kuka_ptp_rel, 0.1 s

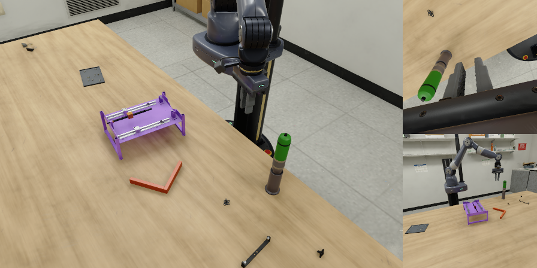R joints -56 49 63 0 68 70, 373 461 269, 0 0 -100, -24 -97 0, 18. Torso joints 590. Base. Camera 936 974 842, -46 -58 -67, -79 61 1

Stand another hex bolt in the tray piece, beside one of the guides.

PTP_REL {A1 1.93, A2 -2.08, A3 4.01, A4 0.08, A5 -2.17, A6 0.19}
